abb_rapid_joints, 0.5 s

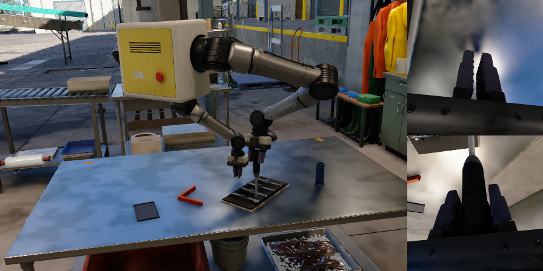R joints 66 53 -120 122 63 -62 78, 257 -244 220, -26 0 -97, 0 -100 0, 34. L joints 44 -5 -99 37 64 -55 -112, 446 -28 32, -6 -1 -100, -24 97 0, 9. Torso joints 583. Base. Camera -1052 -995 819, 75 59 -31, 60 -80 -5
T_ROB_R: MoveAbsJ [65.9,52.7,-120.1,122.4,63.2,-62.5,77.7], vmax, fine, tool0;
T_ROB_R: g_MoveTo 34.4;
T_ROB_L: MoveAbsJ [44.0,-5.5,-99.1,37.2,63.7,-54.6,-112.0], vmax, fine, tool0;
T_ROB_L: g_MoveTo 8.5;
Set_torso [583.4];
Set_base [0.0,0.0,0.0];

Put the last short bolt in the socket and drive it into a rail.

T_ROB_R: MoveAbsJ [66.0,52.7,-120.1,122.5,63.3,-62.5,77.7], vmax, fine, tool0;
T_ROB_R: g_MoveTo 0.4;
T_ROB_L: MoveAbsJ [41.9,-9.3,-98.1,28.1,65.0,-52.0,-118.2], vmax, fine, tool0;
T_ROB_L: g_MoveTo 9.3;
Set_base [0.1,-0.1,0.0];
